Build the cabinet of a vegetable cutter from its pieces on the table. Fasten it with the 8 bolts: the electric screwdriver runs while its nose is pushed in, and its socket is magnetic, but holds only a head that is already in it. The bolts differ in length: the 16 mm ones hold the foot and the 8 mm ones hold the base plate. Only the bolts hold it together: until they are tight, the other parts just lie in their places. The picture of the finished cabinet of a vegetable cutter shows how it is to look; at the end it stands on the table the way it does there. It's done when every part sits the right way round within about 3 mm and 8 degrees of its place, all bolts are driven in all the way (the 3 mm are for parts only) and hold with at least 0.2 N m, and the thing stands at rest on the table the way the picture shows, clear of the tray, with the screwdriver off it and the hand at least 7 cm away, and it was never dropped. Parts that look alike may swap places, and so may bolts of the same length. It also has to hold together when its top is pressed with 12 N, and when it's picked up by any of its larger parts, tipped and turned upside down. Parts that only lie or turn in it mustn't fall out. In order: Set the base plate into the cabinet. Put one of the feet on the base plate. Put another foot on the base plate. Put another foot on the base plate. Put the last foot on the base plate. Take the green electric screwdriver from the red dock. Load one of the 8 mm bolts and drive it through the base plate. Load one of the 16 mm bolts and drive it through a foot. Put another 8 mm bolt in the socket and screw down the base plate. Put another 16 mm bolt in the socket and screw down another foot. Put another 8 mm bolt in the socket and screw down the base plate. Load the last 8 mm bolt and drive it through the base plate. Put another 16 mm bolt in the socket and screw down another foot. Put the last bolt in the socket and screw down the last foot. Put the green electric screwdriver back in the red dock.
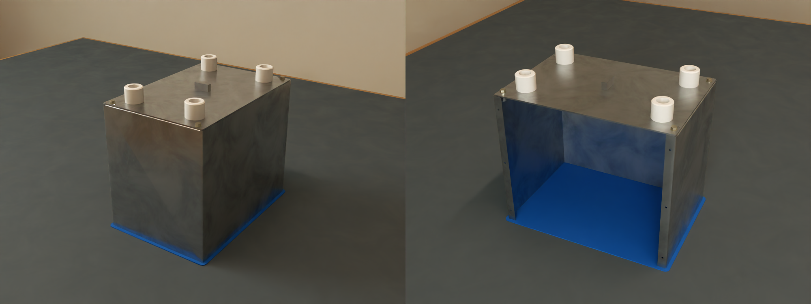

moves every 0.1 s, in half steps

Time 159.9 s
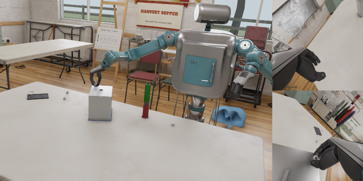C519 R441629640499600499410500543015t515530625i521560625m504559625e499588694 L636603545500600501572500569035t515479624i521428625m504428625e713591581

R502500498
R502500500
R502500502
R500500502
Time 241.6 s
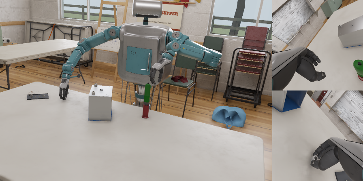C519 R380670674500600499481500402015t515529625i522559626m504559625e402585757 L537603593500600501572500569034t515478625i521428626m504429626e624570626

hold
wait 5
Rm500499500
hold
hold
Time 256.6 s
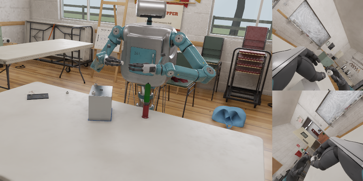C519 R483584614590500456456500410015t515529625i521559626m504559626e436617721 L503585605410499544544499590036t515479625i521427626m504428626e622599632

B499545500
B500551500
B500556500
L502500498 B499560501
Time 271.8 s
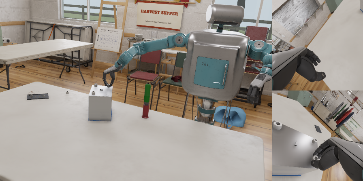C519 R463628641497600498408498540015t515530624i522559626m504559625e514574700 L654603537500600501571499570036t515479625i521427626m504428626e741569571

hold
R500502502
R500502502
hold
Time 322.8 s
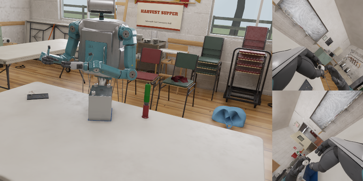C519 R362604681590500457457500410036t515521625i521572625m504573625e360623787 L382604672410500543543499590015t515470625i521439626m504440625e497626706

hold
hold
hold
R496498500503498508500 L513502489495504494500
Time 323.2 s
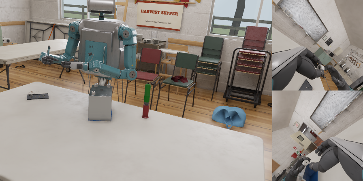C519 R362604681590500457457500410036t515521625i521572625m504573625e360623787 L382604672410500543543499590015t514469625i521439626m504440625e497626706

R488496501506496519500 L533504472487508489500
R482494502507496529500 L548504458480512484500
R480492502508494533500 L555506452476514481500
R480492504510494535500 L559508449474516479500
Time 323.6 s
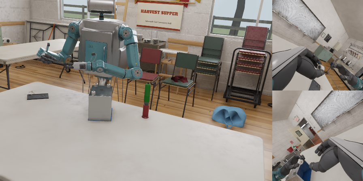C519 R359604682590516460460497409036t515521625i521572625m504573625e350619787 L389606666413512548549505587015t514469625i521439626m504440625e508620691

R480492504510494535500 L561508449473516477500t501494499
R480494504508494535500 L563508449473516477500
R480494502510492535500 L561506449474514479500
R482494502510492535500 L559506449475514479500
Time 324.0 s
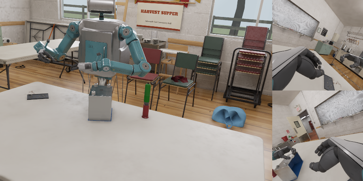C519 R354604683583544467466494406036t515521625i521572625m504573625e339613787 L405609654424539553561514578015t515470625i521439626m504440625e521606676

R482494504508494535500 L559508449475516479500
R482494504508494535500 L559506451474516479500
R484494504510494535500 L559506453474516479500
R484494504510494535500e464470484 L559508451474516479500
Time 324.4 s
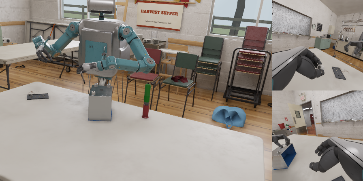C519 R350603684570567474473492404036t515521625i521572625m504573625e330605785 L418611643438559551572518567015t515470625i521439626m504440625e527597671

R484496502510492535500 L559508449474516479500
R484494502510492535500 L559508451473514477500
R484494504510494535500 L559508451473514477500
R484496504510494535500 L559508453474516479500
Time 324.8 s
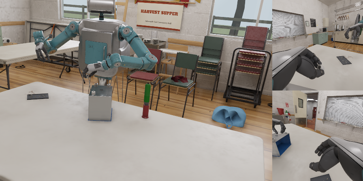C519 R346603685551584483480493402036t515521625i521572625m504573625e323599781 L431614632454578543582518555015t515470625i521439626m504440625e529591667

R484498502508494535500 L559508453474516479500
R484496502508494535500 L559510451473514477500
R484496504510494533500 L559510451473514477500
R484498504510492535500 L557510453474516479500
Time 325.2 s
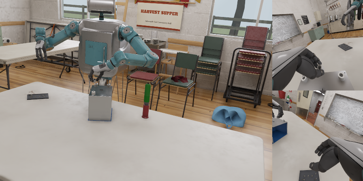C519 R342603686528595491485495401036t515521625i521572625m504573625e318592777 L444616622471591531590514542015t515470625i521439626m504440625e531586665

R484498502510492535500 L557510453474516479500t501493498
R484498502510494533500 L557512453473514477500
R486498502507496529500 L559512453473514477500
R492500501504496522500 L556510458475514479500i500505499
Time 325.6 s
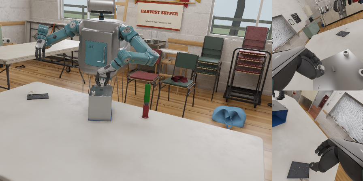C519 R337603687505600499491499400036t515521625i521572625m504573625e315588772 L457619611489598514595506529015t515469625i521439626m504440625e531582663

L548508462478512482500
R500500500 L531506474485508488500
L513502489
hold
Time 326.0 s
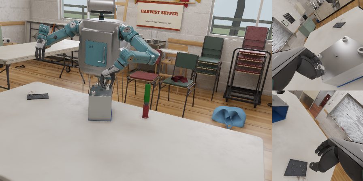C519 R337603687500600499492499400036t515521625i521572625m504573625e315588771 L465620605498600503597501523015t515469625i522439626m504440625e532581662

hold
hold
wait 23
L502508498
L503520494
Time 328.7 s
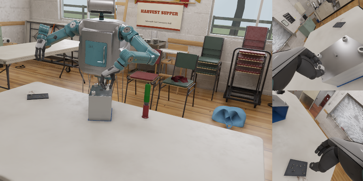C519 R337603687500600499492499400036t515521625i521572625m504573625e315588771 L465621604498600503597501523015t515469625i522439626m504440625e532581662

L503528492
L503528492
L502524496t502494498
L502518498
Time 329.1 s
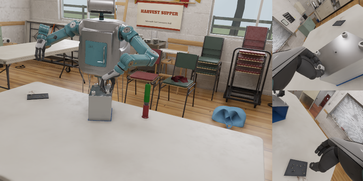C519 R337603687500600499492499400036t515521625i521572625m504573625e315588771 L465627603498600503597501523015t515469624i522439626m504440625e530583663

L500514498t501494499
L498508498
L500504498
L504500500
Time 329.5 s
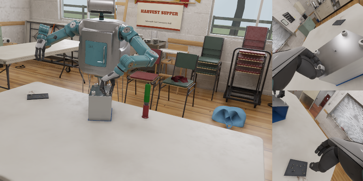C519 R337603687500600499492499400036t515521625i521572625m504573625e315588771 L465628603498600503597501523015t515470625i522439626m505440625e530584663

L504500502
L502500504
hold
L498500502
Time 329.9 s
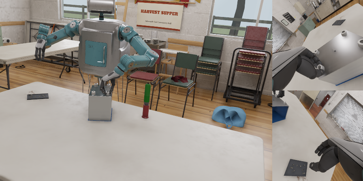C519 R337603687501600499492499400036t515521625i521572625m504573625e315588771 L465628603498600503597501523015t515469625i522439626m504440626e530584663

L496502500
L498502498
hold
L502500498
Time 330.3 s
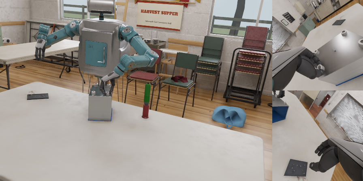C519 R337603687500600499492499400036t515521625i521572625m504573625e315588771 L465629603498600503597501523015t515469625i522439626m505440625e530584663

hold
L502500500
L502500502
L500500502
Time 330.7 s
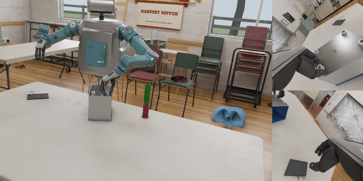C519 R337603687500600499492499400036t515521625i521572625m504573625e315588771 L465629603498600503597501523015t515469625i522439626m505440625e530584663

hold
L500502500
hold
hold
hold
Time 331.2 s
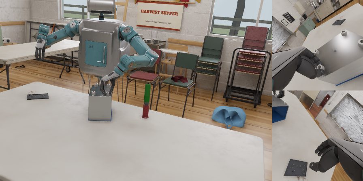C519 R337603687500600499492499400036t515521625i521572625m504573625e315588771 L465629603498600503597501523015t515469625i522439626m505440625e530584663

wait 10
Lt500495499
Lt500498500i500502500m500501500
Lt500501500i500499500m500499500
Lt500501500i500499500
Lt500502500i500498500m500498500
Lt500502500i500498500m500497500
Lt500504500i500495500m500495500
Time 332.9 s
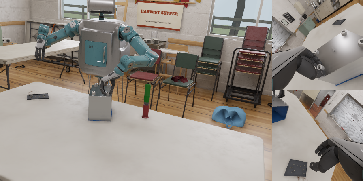C519 R337603687500600499492499400036t515521625i521572625m504573625e315588771 L465629603498600503597501523020t515472625i522436626m504437626e530584663

Lt500507499i500492499m500491499
Lt500505499m500493500
Li499497499
hold
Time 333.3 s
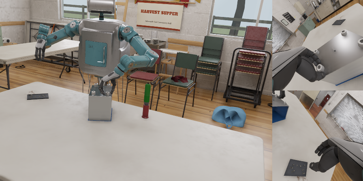C519 R337603687500600499492499400036t515521625i521572625m504573625e315588771 L465629603498600503597501523033t515477624i521429625m504429625e530584663

hold
hold
L500494498
L500488498
L498478500
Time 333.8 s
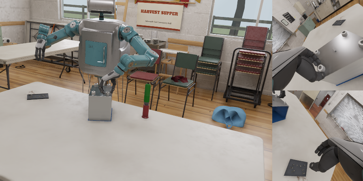C519 R337603687500600499492499400036t515521625i521572625m504573625e315588771 L465627603498600503597501523033t515478624i521429625m504429625e530583663

L498466502
L500456500
L500452500e503476492
L500458498
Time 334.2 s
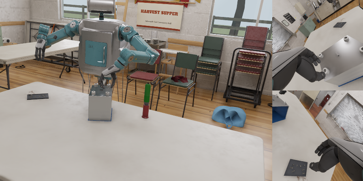C519 R337603687500600499492499400036t515521625i521572625m504573625e315588771 L465618603498600503597501523033t515478624i521429625m504429625e531580662

L502470500
L500486500
L500494500
hold
hold
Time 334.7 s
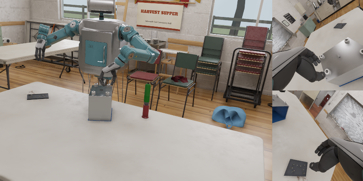C519 R337603687500600499492499400036t515521625i521572625m504573625e315588771 L465615603498600503597501523033t515478624i521429625m504429625e531578661

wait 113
B499500500
B490500500
B476500499
B461500498
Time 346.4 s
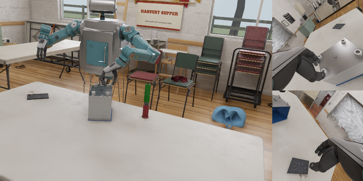C519 R339603693501600500492500400036t515521625i521572625m504573625e317588776 L468615608498600504597501523033t515478624i521429625m504429625e533578665

B451500498
B446500499
B447501499
R500500500 B454501498
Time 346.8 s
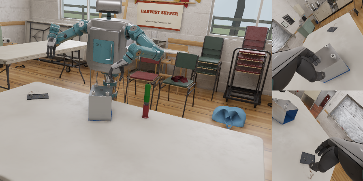C519 R350603715500600499491499400036t515521625i521572625m504573625e327588797 L477615630498600503597501522033t515478624i521429625m504429625e542578685

B466500498
L498502496502500500500 B481500499
hold
hold
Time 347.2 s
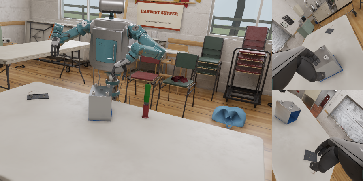C519 R353603722500600499491499400036t515521625i521572625m504573625e331588807 L480615637498600504598501522033t515478624i521429625m504429625e546578694

hold
hold
hold
hold
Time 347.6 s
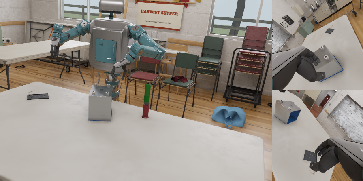C519 R352603721500600499491499400036t515521625i521572625m504573625e331588806 L480615636498600504598501522033t515478624i521429625m504429625e546578694

hold
hold
hold
hold
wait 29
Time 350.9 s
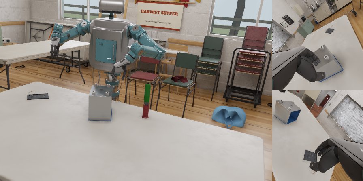C519 R352603721500600499491499400036t515521625i521572625m504573625e331588806 L480615636498600504598501522033t515478624i521429625m504429625e546578694

L508504497500494500500t500505500i500494500m500494500
L527516493500482500500t500511500i500489500m500489500
L543526489500472500500t500516500i500484500m500485499
L553530488500466500500t500518500i500483500m500483500
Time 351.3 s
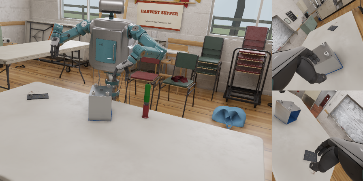C519 R352603721501600499491499400036t515521625i521572625m504573625e331588806 L484617635498600504595501530048t515485624i521421625m504421626e550578696

L555530488500462500500t500518500i500483500m500483500
L555532486500462500500t500514500i500487500m500487500
L551530488495466494500
L539524492487472487500m500497500
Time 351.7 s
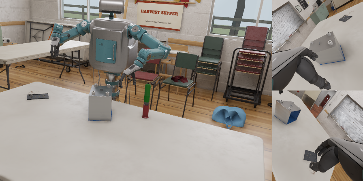C519 R352603721501600499491499400036t515521625i521572625m504573625e331588806 L496625632499600503582500557091t515507624i521400625m504401625e558576702

L528518497480480480500
L518514500475488475500
L512512499475492473500
L510512499475494471500
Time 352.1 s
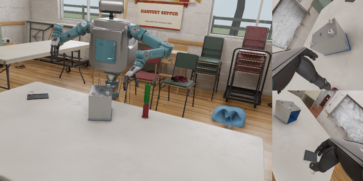C519 R352603721500600499491499400036t515521625i521572625m504573625e331588806 L502628631516598487574497567092t515507624i521399625m504400625e561574705

L512512499477492470500
L512510499477492470500
L512512499477492470500
L510512499479492470500
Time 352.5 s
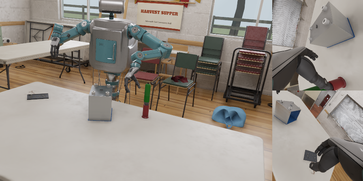C519 R352603721500600499491499400036t515521625i521572625m504573625e331588806 L505630630538588472569493572092t515507624i521399625m504400625e560577705

L512512499478492468500
L512512497478494468500
L512512497480494468500
L512514497480492468500
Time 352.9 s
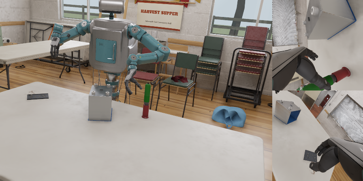C519 R352603721500600499491499400036t515521625i521572625m504573625e331588806 L509632629558572462563490577092t515507624i521400625m504400625e556583705

L512514499480492468500
L512514499482492466500
L512514497484492466500
L511514495484492466500
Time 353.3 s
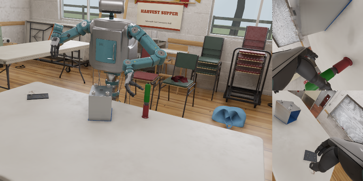C519 R352603721500600499491499400036t515521625i521572625m504573625e331588806 L512634628575550458555486582092t515507624i521400625m504400625e550590704

L512516497484492466500
L514516496484494466500
L514514496484494468500
L513514494487494469500
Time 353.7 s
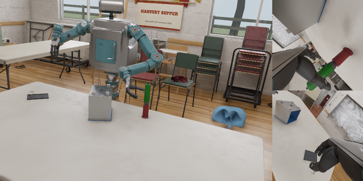C519 R352603721500600499491499400036t515521625i521572625m504573625e331588806 L516636627587525458547483587092t515507624i521399625m504400625e544596704

L510510497491494477500e477512492
hold
L500502500
L500502500500500500500
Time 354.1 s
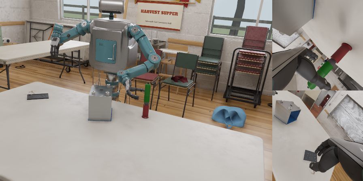C519 R352603721500600499491499400036t515521625i521572625m504573625e331588806 L517637627590514459543482588092t515507624i521399625m504400625e541598703

hold
L500500500
hold
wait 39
L502500500
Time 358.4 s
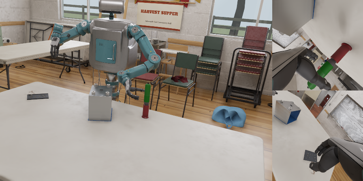C519 R352603721500600499491499400036t515521625i521572625m504573625e331588806 L517637627590514459543482588092t515507624i521399625m504400625e541598703

L517500490
L534500480t501497500i500502500m500502500
L546500475t501495500i500505500m500505500
L547500475t500495500
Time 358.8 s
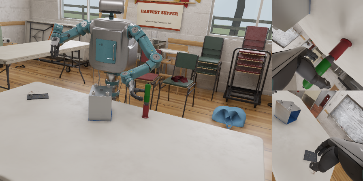C519 R352603721500600499491499400036t515521625i521572625m504573625e331588806 L523637623590514459543482589087t515504624i521402626m504402625e543596703

L544500479t500495500i500504500m500505500
L538500484i500501500m500501500
L535500488t500485501i500509501m500505500
L533500490t501473499i500518500m500509499
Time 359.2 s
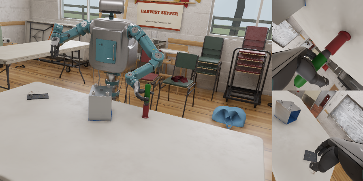C519 R352603721500600499491499400036t515521625i521572625m504573625e331588806 L532637620590514459543482589075t515497625i521407626m504406625e547593704

L531500489t501472498i500519500m500511499
L531498489t500511499i500494499m500498500
L529498489
L527500491
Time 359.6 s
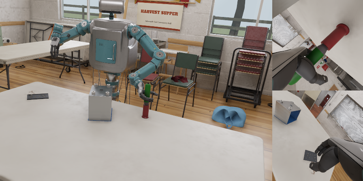C519 R352603721500600499491499400036t515521625i521572625m504573625e331588806 L539637617590514459543482589069t515494625i521410626m504409625e550591704

L519500494
hold
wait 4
Lt500497500i500502500m500501500
Lt500494500i500506500m500505500
